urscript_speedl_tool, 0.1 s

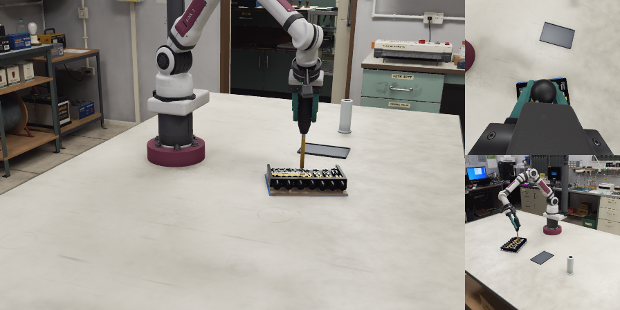R 191 359 1335, 8 88 46, 98 0 -17, 36. Camera 532, 0 33 94, 100 -1 0

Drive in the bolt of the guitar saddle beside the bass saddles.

speedl(in_tool([0.000, 0.000, 0.000, 0.00, 0.00, 0.00]), a=5)
rq_move(254)
